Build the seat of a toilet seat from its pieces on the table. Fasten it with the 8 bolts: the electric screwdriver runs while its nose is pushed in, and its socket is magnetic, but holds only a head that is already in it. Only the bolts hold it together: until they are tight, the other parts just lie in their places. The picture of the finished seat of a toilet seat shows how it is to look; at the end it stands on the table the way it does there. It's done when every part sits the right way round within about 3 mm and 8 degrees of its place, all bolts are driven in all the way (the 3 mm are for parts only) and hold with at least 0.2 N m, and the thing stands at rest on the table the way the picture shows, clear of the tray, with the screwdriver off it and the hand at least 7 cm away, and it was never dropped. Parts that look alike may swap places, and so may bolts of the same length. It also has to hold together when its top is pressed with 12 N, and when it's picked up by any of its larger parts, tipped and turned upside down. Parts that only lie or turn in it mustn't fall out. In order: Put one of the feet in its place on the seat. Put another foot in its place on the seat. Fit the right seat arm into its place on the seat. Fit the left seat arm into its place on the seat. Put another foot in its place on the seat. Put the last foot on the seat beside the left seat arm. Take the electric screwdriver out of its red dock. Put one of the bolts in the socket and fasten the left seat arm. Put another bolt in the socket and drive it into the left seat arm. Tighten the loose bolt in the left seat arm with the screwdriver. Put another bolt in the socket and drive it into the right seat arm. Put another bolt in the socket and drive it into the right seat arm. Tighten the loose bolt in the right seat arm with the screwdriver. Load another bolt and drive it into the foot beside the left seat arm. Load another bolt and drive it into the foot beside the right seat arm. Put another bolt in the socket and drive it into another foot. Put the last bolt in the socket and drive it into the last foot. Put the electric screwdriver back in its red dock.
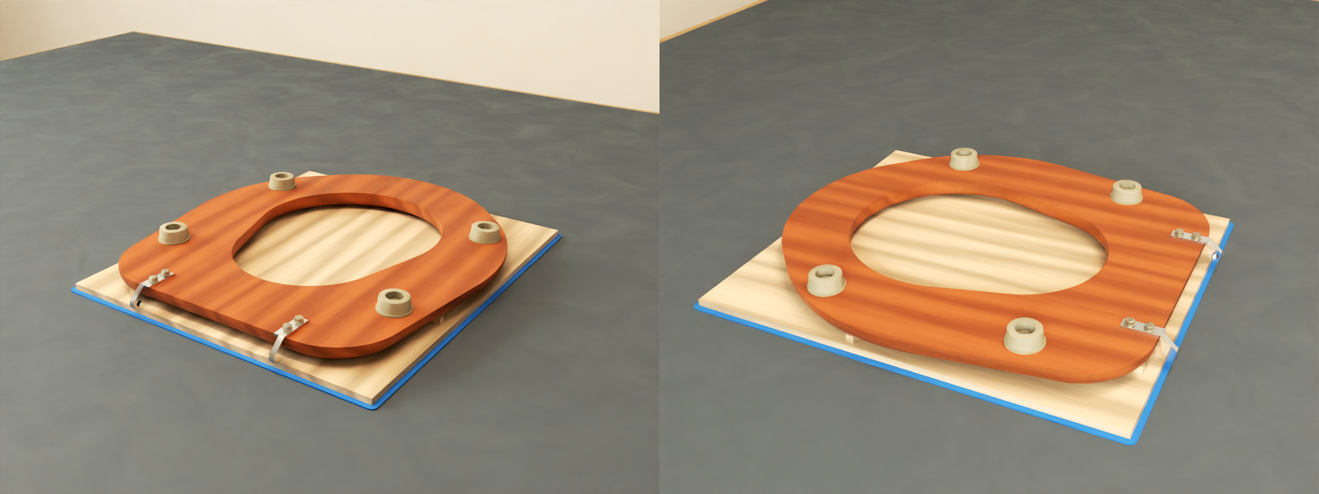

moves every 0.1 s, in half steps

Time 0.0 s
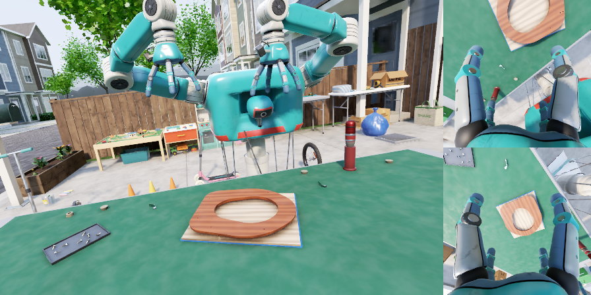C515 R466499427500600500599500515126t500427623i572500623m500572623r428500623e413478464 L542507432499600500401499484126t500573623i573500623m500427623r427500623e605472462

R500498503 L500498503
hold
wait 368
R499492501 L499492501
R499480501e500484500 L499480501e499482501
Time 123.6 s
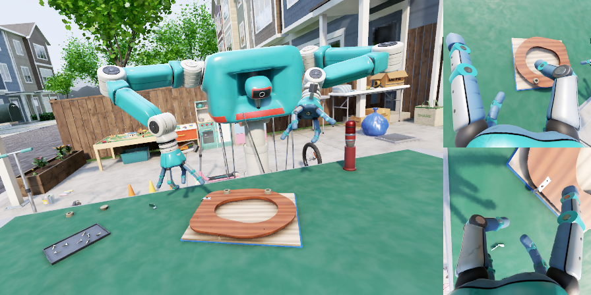C515 R455577435510599499469502405038t500471619i588500615m500522617r412500616e403484473 L561543429463570439427437472074t500545624i593500612m500458624r405500609e651492473

R453494506500506506500t500490497i510500492m500520501 Lt500496499
R453494506500504506500t500499497i506500495m500505494r492500493 Lt500490500m500510500
R454496509502504504500t500503493 Lt500488500m500505500
R454496509500504503500t500502496m500498496r496500496 Lt500488500m500509500
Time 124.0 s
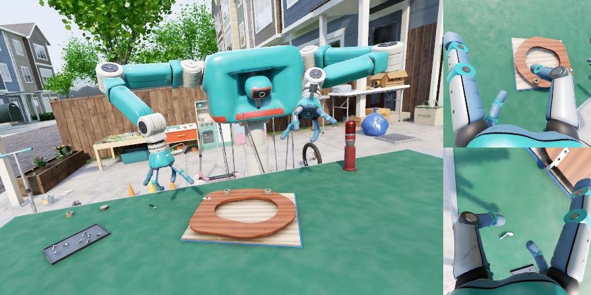C515 R444577436507600499465501406050t500468614i596500609m500531612r406500610e400481477 L561543429463570439427437472057t500536623i594500610m500465624r404500608e651492473

R455498507500504503500t500509496m500496499 Lt500488500m500511500
R453502506502504504500t500509499m500490500 Lt500496499m500507498
R453506506500506506500t500509499m500488500 Lt500485494i499500500m500523491r503500502
R455512507500506506500m500488500 Lt500481491i497500503m500528486r505500504
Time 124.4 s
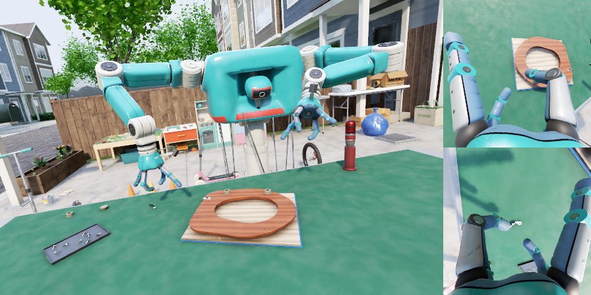C515 R434579437503600499462501408031t500477612i596500608m500522611r407500612e398479482 L561543429463570439427437472028t500523620i593500611m500481620r405500610e651492473

R459522508t500507500 Lt500474487i495500504m500534479r505500504
R465526505500504503500t500506500m500495500 Lt500479488i495500504m500527481r505500504
R475526504499504504500m500499499e503508494 Lt500486492i495500503m500517489r505500504
R483522503t500503496i498500502m500490494r498500498 Lt500488495i495500503m500514493r506500504
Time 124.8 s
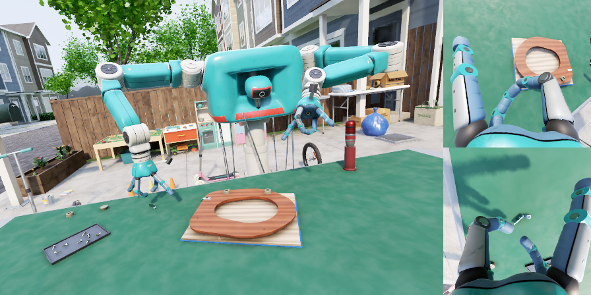C515 R427585438501600499459500409019t500483611i596500608m500516611r407500612e397480482 L561543429463570439427437472000t500508615i587500616m500500611r411500614e651492473

R492512500t500510492i495500504m500480486r499500500 Lt500489496i496500503m500512494r506500504
Rt500515487m500474478r502500502 Lt500510507i510500493m500482511r492500494
Rt500513491i495500504m500480484r504500503 Li510500493
Rt500508497i495500504m500492496r505500504 Li506500495m500482509
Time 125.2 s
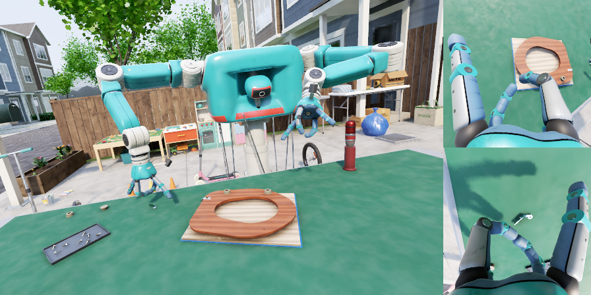C515 R426586438501600499459499409000t500491605i591500613m500501602r410500614e398481482 L561543429463570439427437472014t500515622i593500612m500488621r406500611e651492473

Rt500497506i505500496m500512510r495500496 Li503500497
Rt500496506r494500495 Li503500497
Rr496500496
Rr497500497 Lt500501500
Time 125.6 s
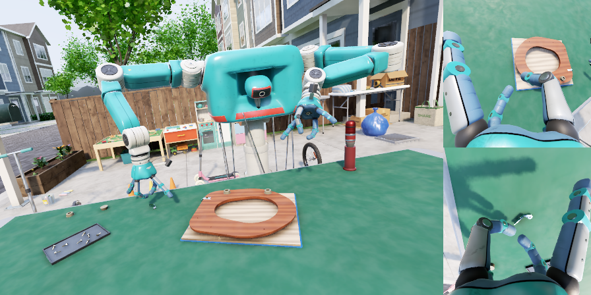C515 R426586438501600499459499409010t500488611i596500609m500512611r407500612e398481482 L561543429463570439427437472023t500518623i595500609m500482623r404500609e651492473

Rm500502501r497500497
Rr498500498
Rr496500496
Rr498500498
Rr496500496
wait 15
R500504500
R500510500
R501520501501502501500
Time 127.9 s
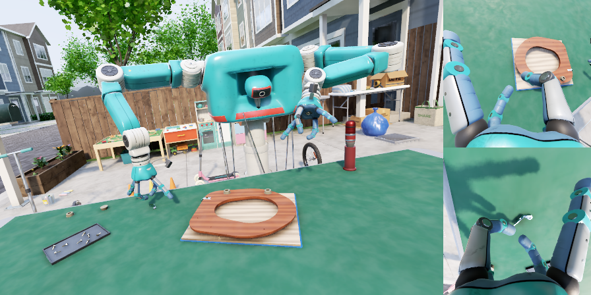C515 R426588438500600499459499409012t500487611i596500608m500513611r408500612e398482481 L561543429463570439427437472023t500518623i596500608m500482623r404500609e651492473

R501528501
R500530503
R499526501
R499518501
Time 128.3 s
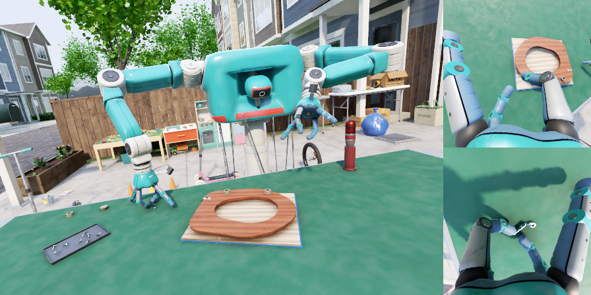C515 R426594438500600500458500409012t500487611i596500608m500513611r408500612e399487479 L561543429463570439427437472023t500518623i596500608m500482623r404500609e651492473

R500510500
R500502500
hold
hold
R499498501t500502500m500498500
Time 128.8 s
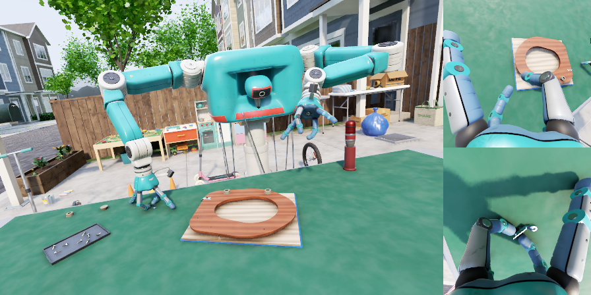C515 R426596438500600500458500409012t500487611i596500608m500513611r408500612e399488478 L561543429463570439427437472023t500518623i596500608m500482623r404500609e651492473

Rt500505500m500495500
Rt500505500m500495500
Rt500505500m500495500
Rt500505500m500495500
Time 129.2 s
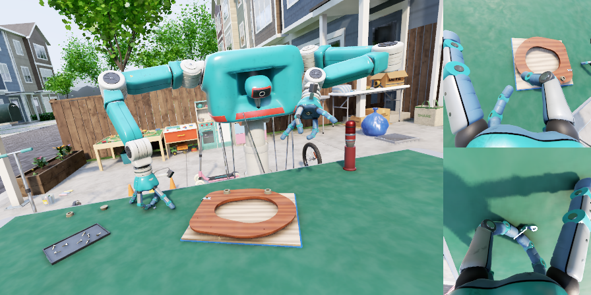C515 R426596438500600500458500409001t500493611i596500608m500507611r408500612e399488478 L561543429463570439427437472023t500518623i596500608m500482623r404500609e651492473

Rt500505500m500495500
Rt500502498i499500501m500497497
Rt500503496i496500503m500494494r498500499
Rt500504495i495500504m500491492r502500501
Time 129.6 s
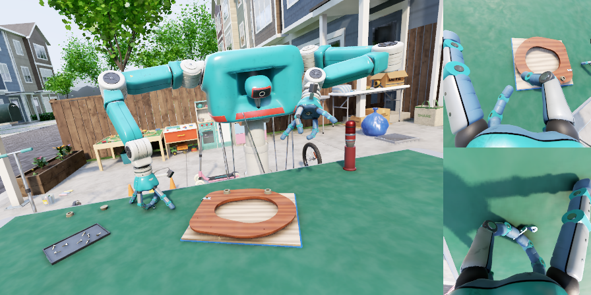C515 R426596438500600500458500409000t500495611i595500609m500506611r408500612e399488478 L561543429463570439427437472023t500518623i596500608m500482623r404500609e651492473

Ri495500504m500493494r504500503
Ri495500504m500493495r505500504
Ri495500504r505500504
Ri495500504r505500504
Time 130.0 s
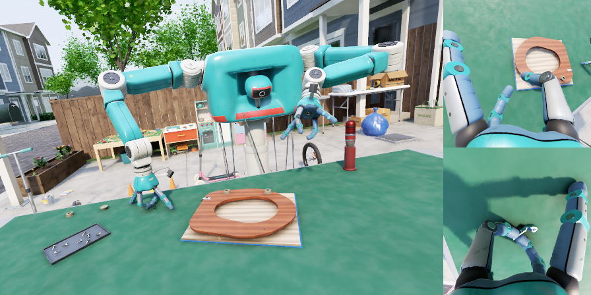C515 R426596438500600500458500409000t500495610i591500613m500505610r409500613e399488478 L561543429463570439427437472023t500518623i596500608m500482623r404500609e651492473

R500496500i495500504r506500504
R501494501i495500504r506500504
R500488503i495500504
R499482501i495500504r506500504
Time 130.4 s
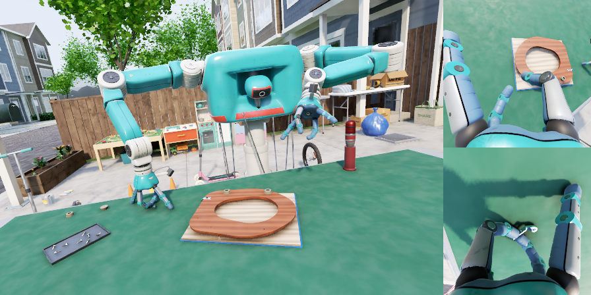C515 R426595438500600500458500409000t500495610i587500616m500505610r414500617e399487479 L561543429463570439427437472023t500518623i596500608m500482623r404500609e651492473

R499472501r506500504
R500464500
R500462500
R500466503r501500500
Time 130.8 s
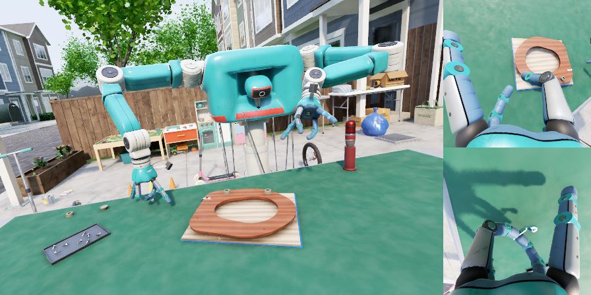C515 R426589438500600500458500409000t500495610i585500617m500505610r419500620e398483481 L561543429463570439427437472023t500518623i596500608m500482623r404500609e651492473

R499476501r499500499
Rr500500499
Rt500505497m500493496r502500501
Rr504500502
Rr505500502
Rm500493495r503500501
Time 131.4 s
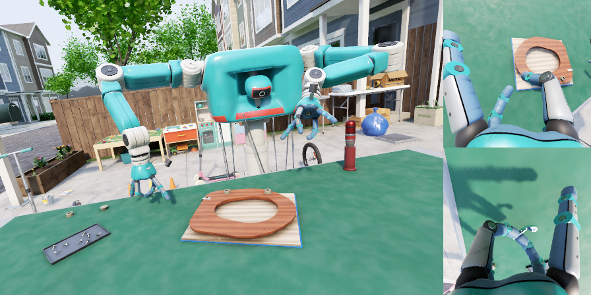C515 R426586438500600500458500409000t500495611i585500617m500505611r423500621e398481482 L561543429463570439427437472023t500518623i596500608m500482623r404500609e651492473

Rr503500501
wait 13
R504494501
R510486501500502497500 L500496503501502501500
R523476499501504493500
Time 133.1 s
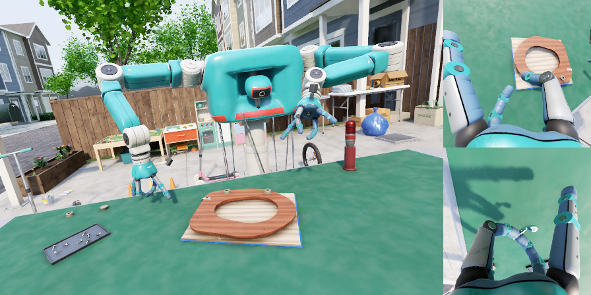C515 R427585438501600500458500409000t500495611i585500617m500505611r425500622e398481482 L561543429462570440427437472023t500518623i596500608m500482623r404500609e651492474

R538462497501506490500 L500494503500504503500
R555452497502510486500 L500494506502508504500
R572446496504512484500 L502494507502510504500
R583446496505512483500m500492494 L502492507502510504500
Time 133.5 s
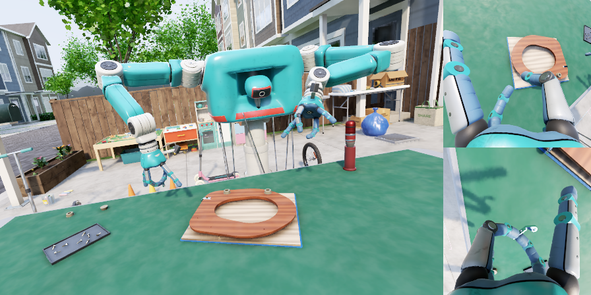C515 R439576438510599501452506412000t500495611i585500618m500505611r425500622e398478482 L561542429457570442428435476023t500518623i596500608m500482623r404500609e653491475

R592448496505512480500 L500492508503510506500
R595454496505512480500e513496474 L500492508502510504500
R596458497505512483500 L500492508502510504500
R595464496505512483500 L499494507503510506500
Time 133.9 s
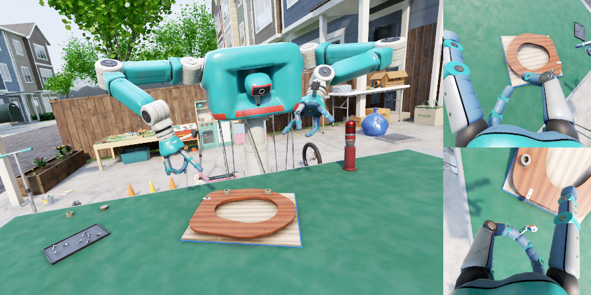C515 R463566436526597503445518418000t500495611i585500618m500505611r425500622e401477476 L561541431450569447428433481023t500518623i596500608m500482623r404500609e655488477

R595468496506512481500 L500498508503512506500
R596464494506512481500 L499492507502512504500
R596464497508512483500e528510461 L500492508502510504500
R599466497506512481500 L499492507500510506500
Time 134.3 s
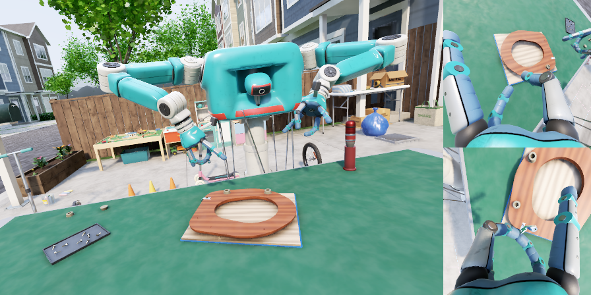C515 R484558435539592506441530425000t500495611i585500618m500505611r425500622e406481468 L561540433443568453429431486023t500518623i596500608m500482623r404500609e657486478

R600470495508510480500 L497494506500510506500
R602472494509510481500e541520453 L496498504502508504500
R600474493508512483500 L493500502502506504500
R602476494508512483500 L494502500
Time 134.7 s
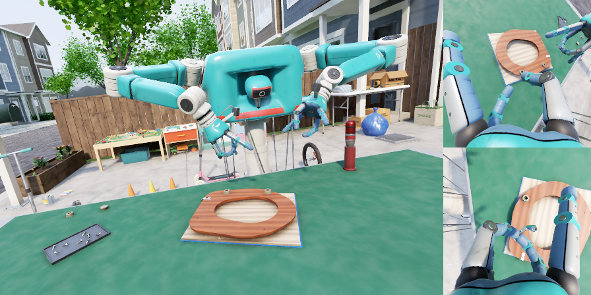C515 R508553433552585508440543432000t500495611i585500618m500505611r425500622e415485458 L560541433439566457431428489023t500518623i596500608m500482623r404500609e658486479

R600476495509510481500 L491500497499502501500
R598482498509510481500 L490506499500502500500
R598486498509510481500e557522463 L491506497
R598492498509510484500 L493506496
